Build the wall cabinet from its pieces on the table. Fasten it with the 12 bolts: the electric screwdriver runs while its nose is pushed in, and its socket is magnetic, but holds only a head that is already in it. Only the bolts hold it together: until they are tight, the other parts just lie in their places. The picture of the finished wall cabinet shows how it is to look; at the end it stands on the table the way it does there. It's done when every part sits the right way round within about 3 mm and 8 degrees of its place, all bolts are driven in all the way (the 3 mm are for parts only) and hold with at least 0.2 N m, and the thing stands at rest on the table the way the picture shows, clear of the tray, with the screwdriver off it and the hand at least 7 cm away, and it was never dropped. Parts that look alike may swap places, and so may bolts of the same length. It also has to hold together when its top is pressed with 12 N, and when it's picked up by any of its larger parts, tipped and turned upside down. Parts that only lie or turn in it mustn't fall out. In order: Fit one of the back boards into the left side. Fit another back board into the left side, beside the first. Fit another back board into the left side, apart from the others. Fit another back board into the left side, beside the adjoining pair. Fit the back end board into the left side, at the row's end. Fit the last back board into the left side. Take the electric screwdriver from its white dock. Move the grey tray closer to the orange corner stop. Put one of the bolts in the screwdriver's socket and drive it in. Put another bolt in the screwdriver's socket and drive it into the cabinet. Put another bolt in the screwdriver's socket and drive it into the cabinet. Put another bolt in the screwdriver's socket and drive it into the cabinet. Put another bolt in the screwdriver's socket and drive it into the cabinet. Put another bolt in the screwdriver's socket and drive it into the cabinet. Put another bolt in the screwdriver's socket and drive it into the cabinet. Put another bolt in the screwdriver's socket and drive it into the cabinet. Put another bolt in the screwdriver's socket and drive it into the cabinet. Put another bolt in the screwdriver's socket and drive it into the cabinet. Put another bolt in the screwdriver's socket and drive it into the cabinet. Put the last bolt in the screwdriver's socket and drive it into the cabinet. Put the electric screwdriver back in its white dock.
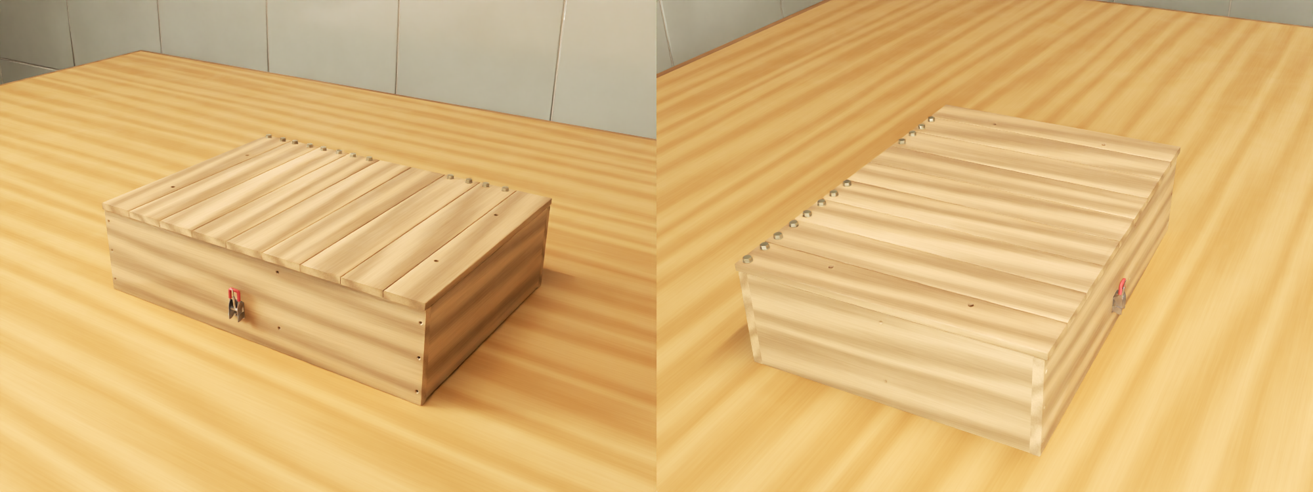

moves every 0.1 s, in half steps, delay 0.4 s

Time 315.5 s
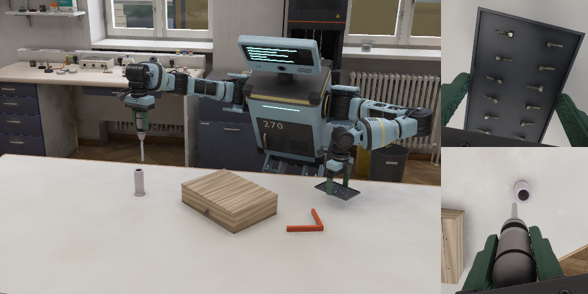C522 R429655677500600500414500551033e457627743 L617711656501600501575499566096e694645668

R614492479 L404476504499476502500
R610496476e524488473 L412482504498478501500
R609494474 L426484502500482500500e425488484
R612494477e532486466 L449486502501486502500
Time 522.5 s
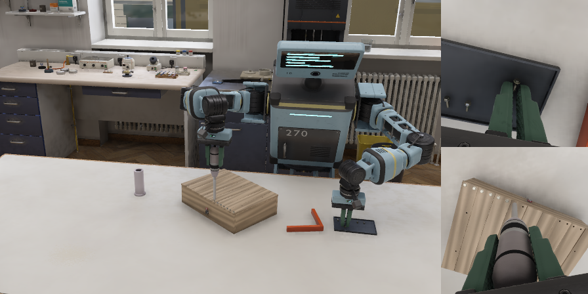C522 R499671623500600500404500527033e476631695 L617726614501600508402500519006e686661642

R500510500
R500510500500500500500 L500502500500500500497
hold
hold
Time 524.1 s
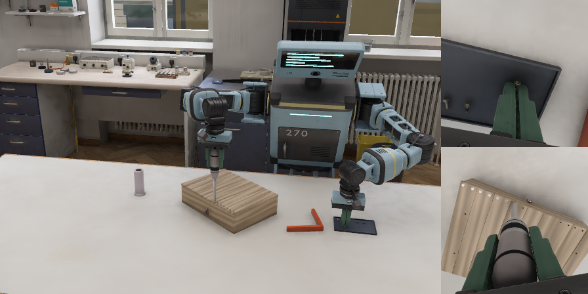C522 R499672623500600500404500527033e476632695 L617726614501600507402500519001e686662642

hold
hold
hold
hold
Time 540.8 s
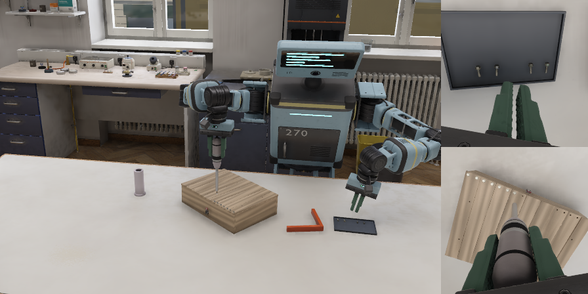C522 R499664627501600500404501527033e475629698 L629716622489599510408486537006e705660650

hold
hold
hold
hold
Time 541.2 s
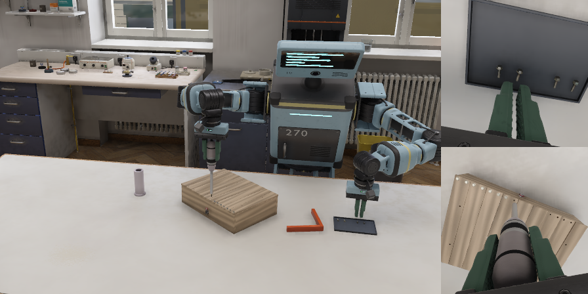C522 R496667628500600500404500527033e473630699 L632721622501600507403499524006e702661648

hold
hold
hold
hold
hold
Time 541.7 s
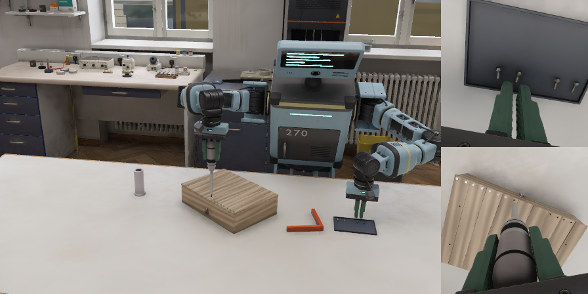C522 R496667628500600500404500527033e473630699 L632721622501600507403499524006e702661648

hold
hold
hold
hold
hold
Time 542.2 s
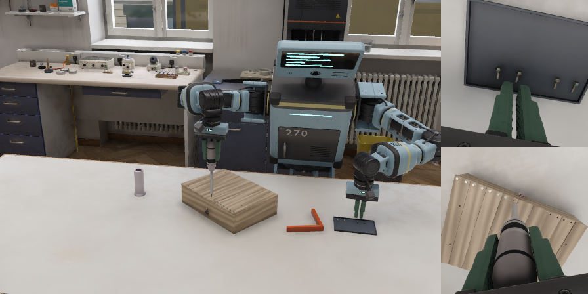C522 R496667628500600500404500527033e473630699 L632721622501600507403499524006e702661648

hold
hold
hold
hold
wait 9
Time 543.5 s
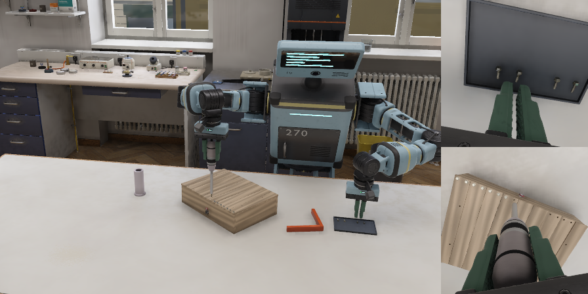C522 R496667628500600500404500527033e473630699 L632721622501600507403499524006e702661648

hold
hold
hold
hold
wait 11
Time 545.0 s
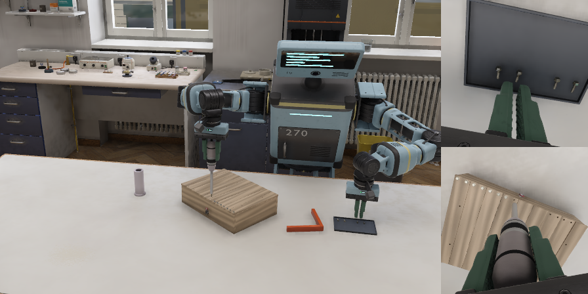C522 R496667628500600500404500527033e473630699 L632721622501600507403499524006e702661648

hold
hold
hold
hold
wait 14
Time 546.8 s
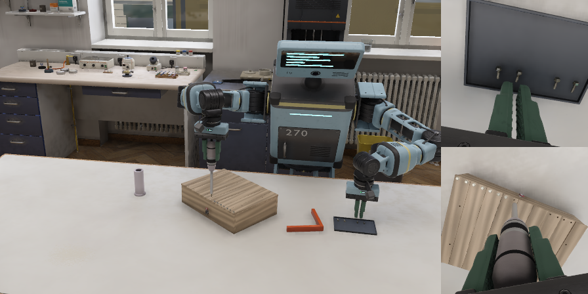C522 R496667628500600500404500527033e473630699 L632721622501600507403499524006e702661648

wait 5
R499504498 L498508501
R499512496 L498522499
R499516496 L498526499
R499514496 L498516499
R499512498 L500508500
R500512500 L502506499
R499512502 L502504499499498498500
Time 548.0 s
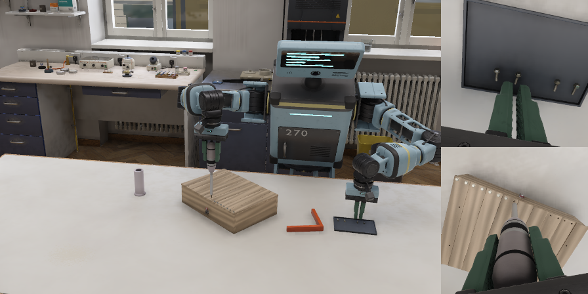C522 R496668628500600500404500527033e473631699 L631724622501600507403499524006e701662648

R498512501
R498516501 L499500498500500500500
R500512500
hold
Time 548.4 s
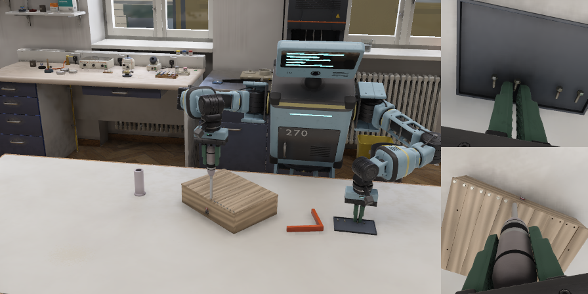C522 R496671627501600500404501527033e473632699 L631726622501600507403499524006e701663648

L498500501500500500497
hold
hold
hold
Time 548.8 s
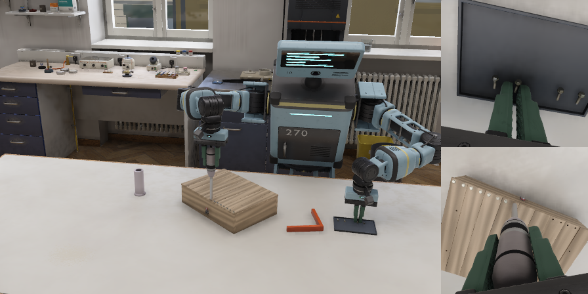C522 R496672627501600499404501527033e473633699 L631726622501600507403500524006e701663648

L499500498500500500497
hold
hold
L500500500
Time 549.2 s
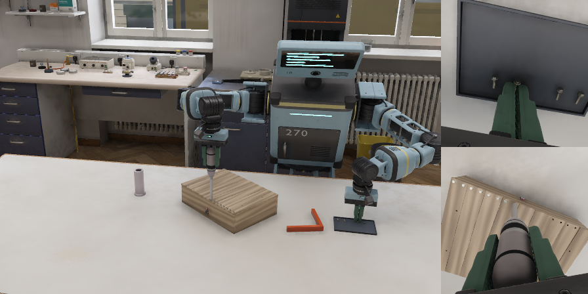C522 R496672627501600499404501527033e473633699 L631726622501600507403500524002e701663648

hold
hold
hold
hold
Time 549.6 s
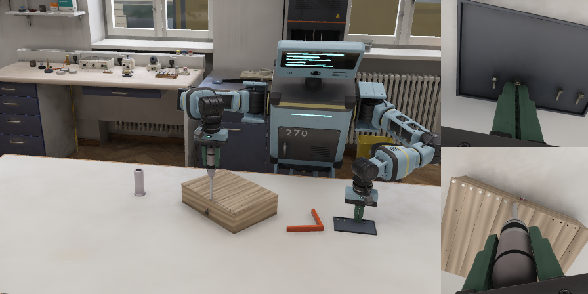C522 R496672627501600499404501527033e473633699 L631726622501600507403500524002e701663648

hold
hold
hold
hold
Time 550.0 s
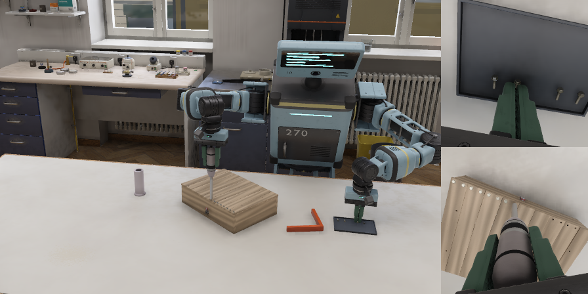C522 R496672627501600499404501527033e473633699 L631726622501600507403500524002e701663648

hold
hold
L500498500
L500492500
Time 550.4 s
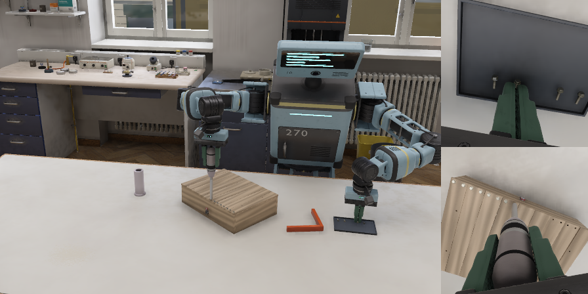C522 R496672627501600499404501527033e473633699 L631726622501600507403500524002e701663648

L498484499501502502500
R500508500 L490474501503510510500
L478466502503518520500
R500508500 L451466503503530532500
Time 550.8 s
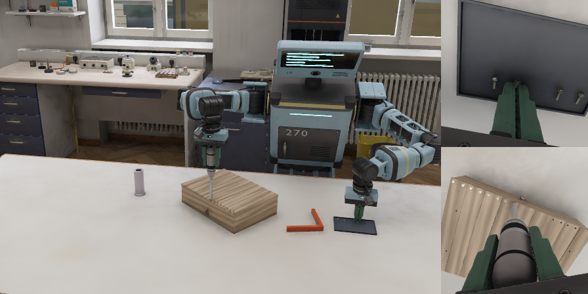C522 R496673627501600499404501527033e473633699 L631726622501600507403500524002e701663648

R500510500 L424468504504540543500
L402470505501542548500
L388472502496542547500e467518486
Re499498502 L385474503490542546500
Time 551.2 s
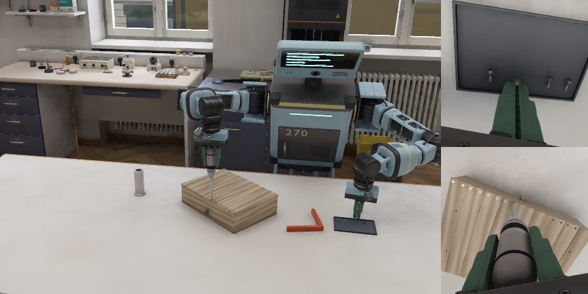C522 R496673627501600499404501527033e473633699 L629721622494600508405492530002e702662649

R500510500 L385472503486542546500
L385474503483540544500
L385484505483538542500
L385478505478536541500
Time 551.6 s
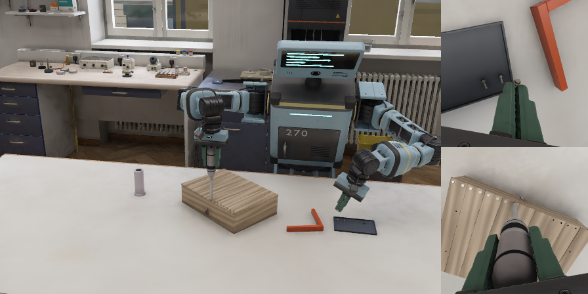C522 R496673627500600499404500527033e473633699 L609714623466593515426464557002e698665647

L385476505475534538500
L385476505473534537500
L387476504470532535500
L390476506468530534500
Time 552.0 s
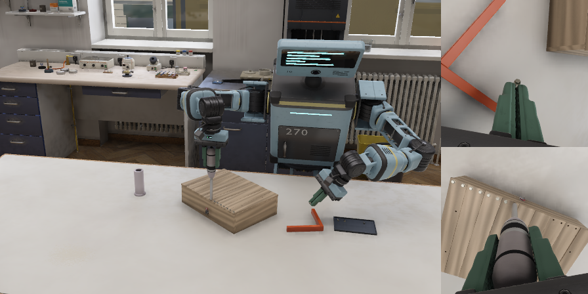C522 R496673627500600499404500527033e473632699 L584709624442579519462453580002e686671645

L395478504467528530500
L407486503466526528500
L427496499468522526500
L454510500474518520500
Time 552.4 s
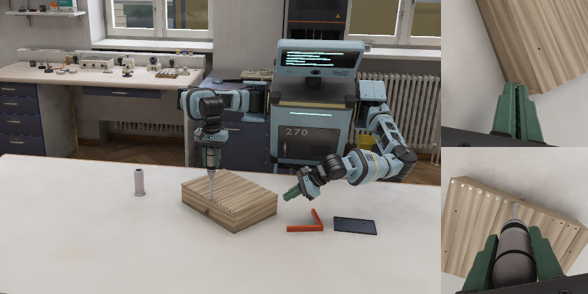C522 R496673627500600499404500527033e473632699 L560703625427565522496464593002e669676644

L477520498482512511500
L491520498491506505500
L498514499
L500512500
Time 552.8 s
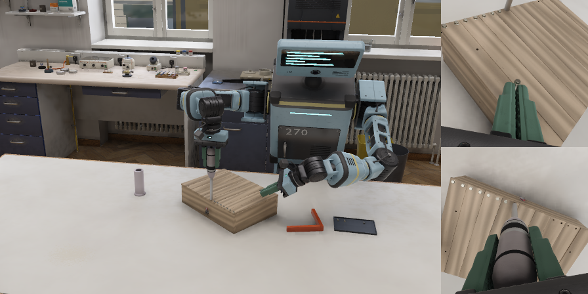C522 R496673627500600499404501527033e473632699 L540700626419554523521490597002e654679646

L500512500
L500512500
L498512501
hold
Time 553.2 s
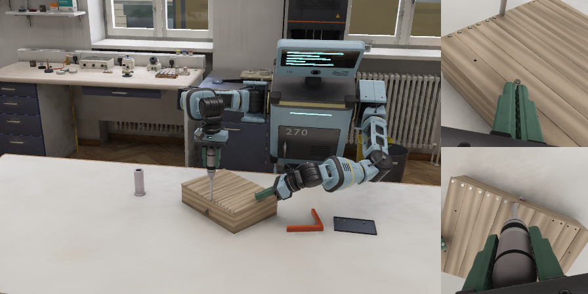C522 R496673627500600499404500526033e473632699 L537704626417551523527499596002e651682648

L498512501499500498500
hold
hold
hold
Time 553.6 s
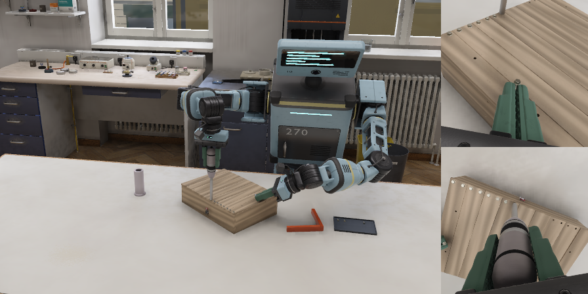C522 R496673627500600499404500527033e473632699 L537705626417551523527499596002e651683648

hold
R500504500
R500492500
R500482500
R501476502
R501474502 L500512500
R504468499 L500510500
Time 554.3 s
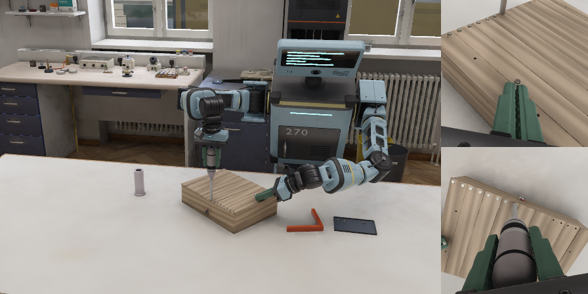C522 R496673627500600499404500527033e473632699 L537705626417550523527500596002e651683648

R515462496 L500506500
R542462495 L499498498501500502500
R568466491 L505490496502500508500
R592470489 L519480493505500517500
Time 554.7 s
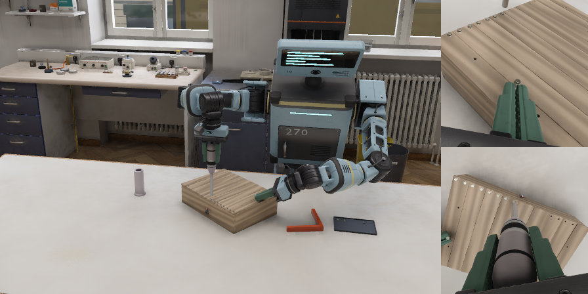C522 R496668628500600500404500527033e473631699 L537705626417550523527500596002e651683648

R606474487 L538476487506500523500
R609476488e548474457 L559474481507500527500
R607478491 L573472478508500529500
R609476490 L577474477508500529500
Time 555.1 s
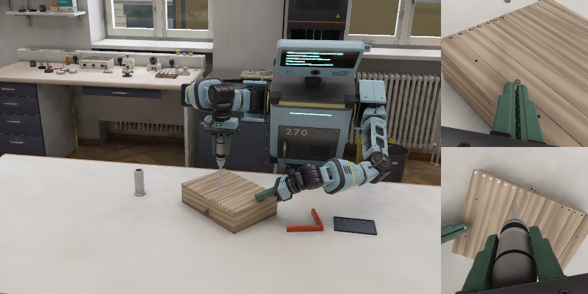C522 R507661626500600500404500527033e477627695 L537703626415547524527500596002e651684649

R609478488 L571478478507500525500
R609476488 L553482483505500517500
R603478490 L531488491503500512500
R590482489 L512494499
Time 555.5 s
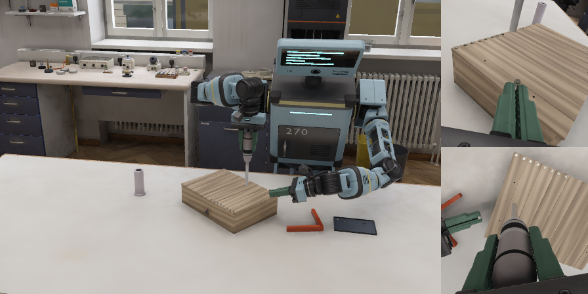C522 R530656623500600500404500527033e487622686 L551697621407528525526500596002e662690652

R570490491
R542498495
R518504499
R504504501
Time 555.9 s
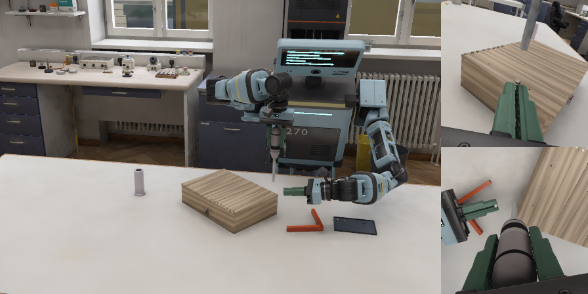C522 R553651621500600500404500527033e502618677 L561694618405515526526500596002e670695655

R500502500
hold
hold
hold
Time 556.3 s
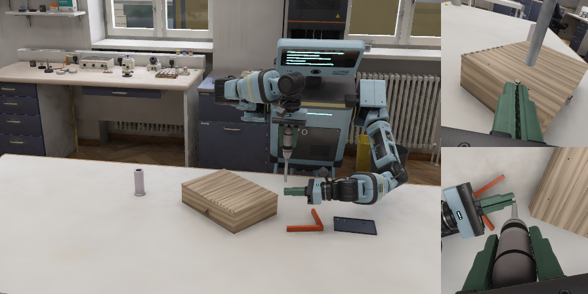C522 R561651620500600500404500527033e510617673 L561694618405515526526500596002e670696655

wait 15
R499504498e501496502
R499512496
R498516494
R496518493
R496516495
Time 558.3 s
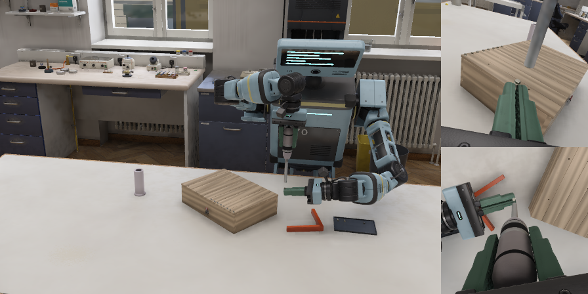C522 R561651620500600500404500527033e510617673 L561694618405515526526500596002e670696655

R498512499
R502510501
R502510501
R504512501
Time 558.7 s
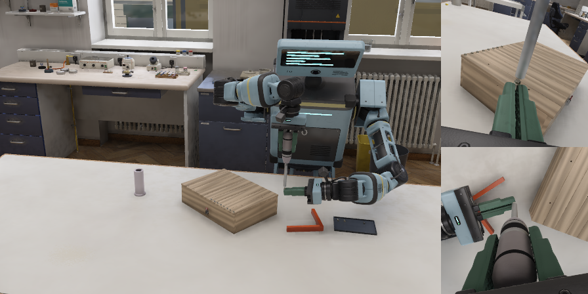C522 R561655618500600500404500527033e510618673 L561694618405515526526500596002e670696655

R504512501
R504512501
hold
hold
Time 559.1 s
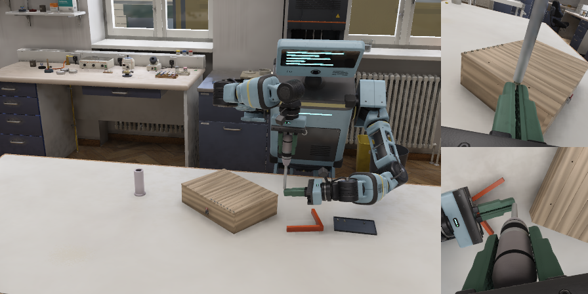C522 R561657618500600500404500527033e509620673 L561695618405516526526500596002e670696655

hold
R502504501
R502498499
R502498499
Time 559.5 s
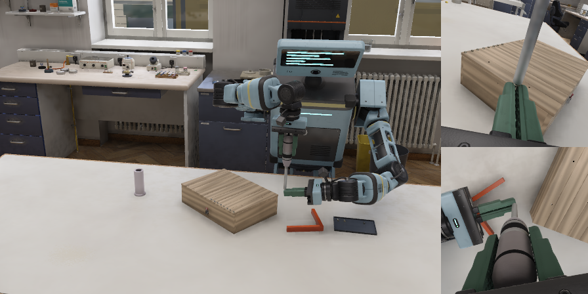C522 R561658618500600500404500527033e509620672 L561695618405516526526500596002e670696655

hold
R501502502
L500498500
hold
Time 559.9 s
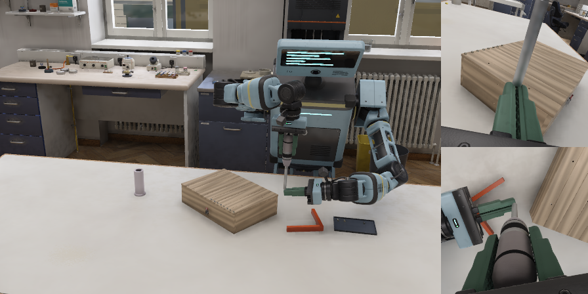C522 R561657618500600500404500527033e510620672 L561694618405516526526500596001e670696655

hold
hold
hold
hold
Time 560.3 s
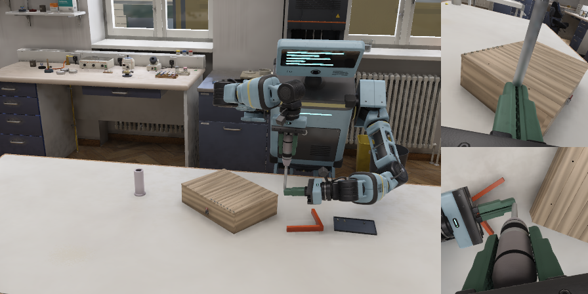C522 R561657618500600500404500527033e509620673 L561694618405515526526500596001e670696655

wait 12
L500498500500500500514
L500498500500500500512
hold
L500504500
hold
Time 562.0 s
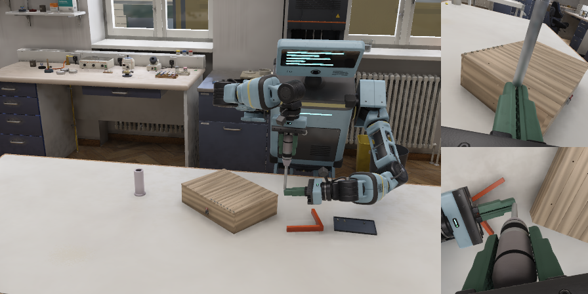C522 R561657618500600499404500527033e509620673 L561694618405515526526500596002e670696655

hold
hold
hold
R500496500
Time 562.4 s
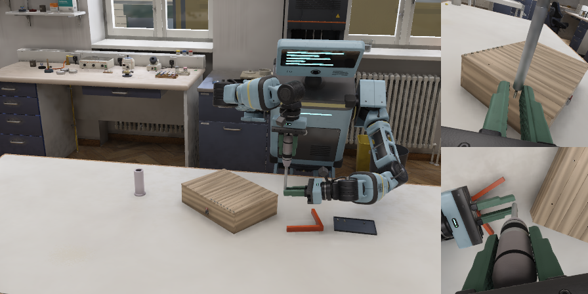C522 R561658618500600500404500527033e509620672 L561694618405515526526500596013e670695655

R500490500 L506500498
R500482500 L516498498503500497500
R496470501 L531500493511498487500
R488466503 L546504493520496474495
R468474511 L566516498533490455500
R445488519 L582524504544482440500
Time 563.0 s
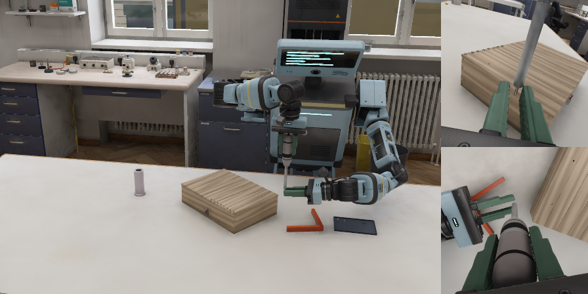C522 R561657618500600500404500527033e509620673 L561694618405515526526500596013e670696655

R420502526 L597532506545474431500
R405514533 L607536510545470429500
R401516534 L608536509543462430500
R401514534 L611536511538456429500
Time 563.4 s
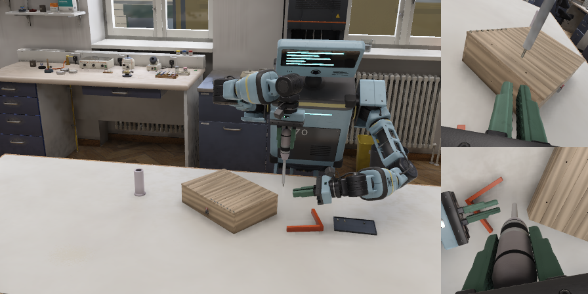C522 R558652619500600500404500527033e508617674 L571695617408530526521480596006e679690652

R403516533e432514554 L615536512533452431500
R403518531 L619534509527448432500
R401514532 L620532506521442432500
R401514532 L614534508513440434500
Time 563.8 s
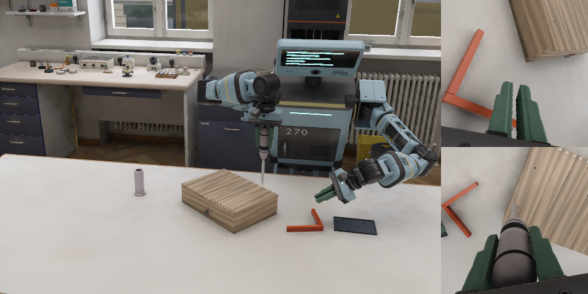C522 R539654626500600499404501527033e492621683 L593703618428565523480449584006e695675650

R400512530 L601532505506438438500
R400514530 L582532504501440444500
R403518531 L551532503498454457500
R405520531 L523532500498470469500
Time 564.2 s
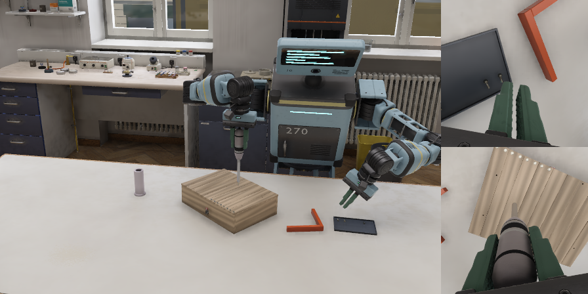C522 R518658633500600500404501527033e478625695 L619710620461590516427458554006e706664652

R418518527 L506526500498486484500
R437516522 L501516502
R466514513 L501508502500500500500
R487512506
